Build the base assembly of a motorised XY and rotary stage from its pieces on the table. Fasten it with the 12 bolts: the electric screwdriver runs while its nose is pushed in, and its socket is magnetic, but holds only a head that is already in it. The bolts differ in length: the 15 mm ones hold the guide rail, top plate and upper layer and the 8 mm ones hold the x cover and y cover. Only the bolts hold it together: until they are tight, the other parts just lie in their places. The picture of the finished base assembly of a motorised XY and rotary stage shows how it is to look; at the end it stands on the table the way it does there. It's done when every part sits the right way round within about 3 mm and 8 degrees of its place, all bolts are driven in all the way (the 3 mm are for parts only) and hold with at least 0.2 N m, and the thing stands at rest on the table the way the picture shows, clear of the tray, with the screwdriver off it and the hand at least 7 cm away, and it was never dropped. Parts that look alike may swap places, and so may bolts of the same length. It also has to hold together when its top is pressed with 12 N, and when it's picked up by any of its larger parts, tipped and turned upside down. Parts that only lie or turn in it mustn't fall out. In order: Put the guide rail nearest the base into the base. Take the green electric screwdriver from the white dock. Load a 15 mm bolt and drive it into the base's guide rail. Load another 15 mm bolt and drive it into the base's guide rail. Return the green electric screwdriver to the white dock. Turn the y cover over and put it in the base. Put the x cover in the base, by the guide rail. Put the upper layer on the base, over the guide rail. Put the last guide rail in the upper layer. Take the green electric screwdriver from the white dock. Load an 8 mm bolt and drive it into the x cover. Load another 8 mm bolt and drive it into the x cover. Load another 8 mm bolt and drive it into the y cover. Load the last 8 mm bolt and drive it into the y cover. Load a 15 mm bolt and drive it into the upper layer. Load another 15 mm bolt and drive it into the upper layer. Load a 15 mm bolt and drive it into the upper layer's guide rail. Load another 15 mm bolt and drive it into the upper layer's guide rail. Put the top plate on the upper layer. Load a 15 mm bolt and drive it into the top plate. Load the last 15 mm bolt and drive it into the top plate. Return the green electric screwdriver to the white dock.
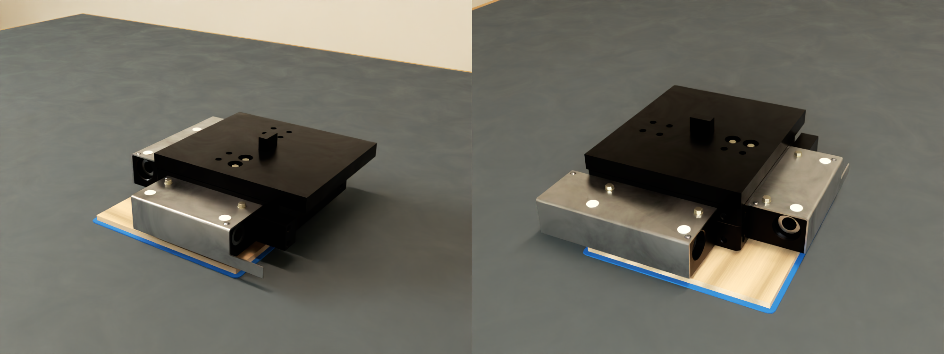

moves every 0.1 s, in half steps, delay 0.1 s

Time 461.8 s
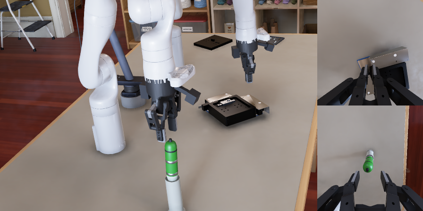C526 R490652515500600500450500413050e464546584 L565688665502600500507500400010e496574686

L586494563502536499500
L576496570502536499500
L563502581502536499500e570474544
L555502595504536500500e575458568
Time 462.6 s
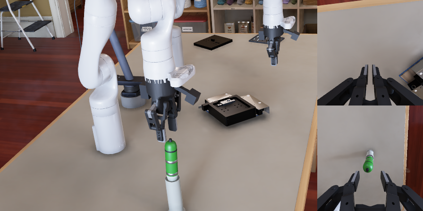C526 R490652515500600500450500413050e464546584 L595688701502600503452504412010e531561712

L540504605503536501500e562474601
L541506607503536501500e558482602
L542506606503538501500e554488603
L542506606503538501500e551494605
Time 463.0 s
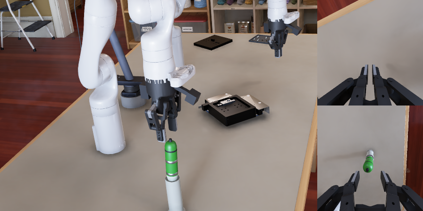C526 R490652515500600500450501413050e464546584 L602689720503600504433505426010e541558727

L545504607503536501500e548498608
L544506610503536501500e545504611
L544506610503536501500e539508603
L545506607503536501500
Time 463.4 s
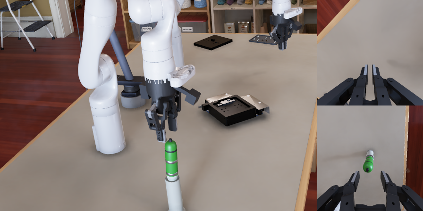C526 R490652515500600501450501413050e464546584 L611690742503600506415506448010e551557749

L544504603503536501500
L541506602503536501500
L537506604503536501500
L530510606503536503500
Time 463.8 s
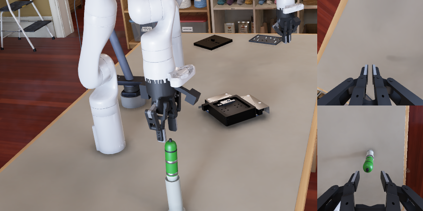C526 R490652515500600500450501413050e464546584 L621691767505600507403506476010e558561769

L513516608503538503500
L498516608503538501500
L480516606504536500500
L471516605505536502500
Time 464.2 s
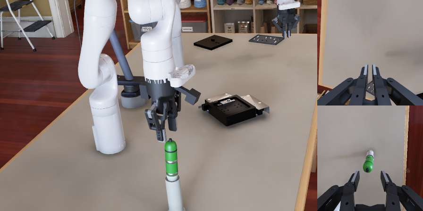C526 R490652515500600500450501413050e464546584 L623694786505600508400505499010e560563780

L466516607503538503500
L465518610503538503500
L466520607503536503500
L469520599503534503500
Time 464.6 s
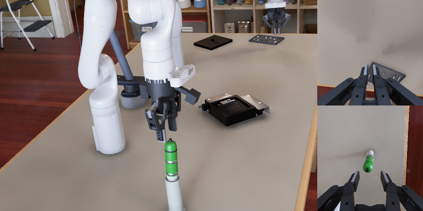C526 R490652515500600500450501413050e464546584 L617697809505599509404502527010e555564795

L474522585503528501500
L482524565503522501500
L488530537503514501500
L493530520502506499500
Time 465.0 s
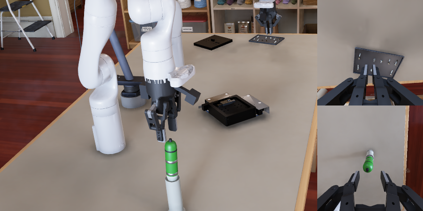C526 R490652515500600500450501413050e464546584 L612702826506599510411500546010e552567807

L496526506
L496522501
L500512500
L499508498
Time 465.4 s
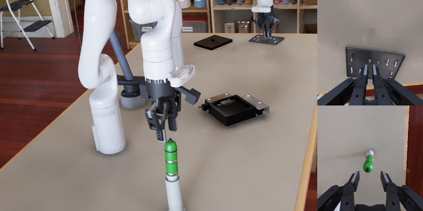C526 R490652515500600500450500413050e464546584 L610707829506599510413500549010e553570810

hold
hold
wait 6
R501502502
R502502506497500503500
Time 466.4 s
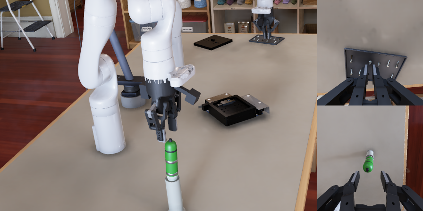C526 R490652515500600500450500413050e464546584 L610708829506599510413500549010e554570810

R505508507496500506500
R505520509495500508500
R503534507497500510500
R502540506
